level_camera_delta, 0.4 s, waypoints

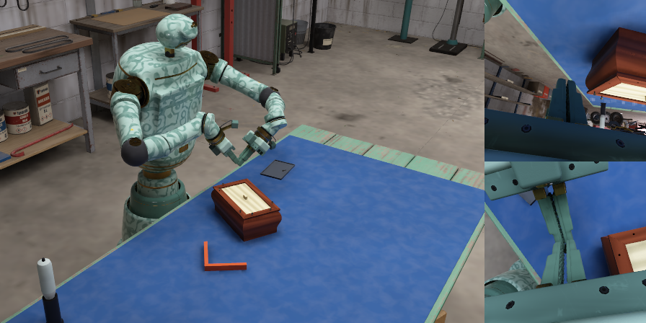R -7 939 1862, 53 81 26, 45 0 -89, 6. L 10 954 1871, -65 69 -32, 44 0 -90, 2. Base. Camera 1087, 1 45 89, 100 -2 0

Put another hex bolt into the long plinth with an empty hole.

R499499500500500500494 L500500500500500500515 B500500500
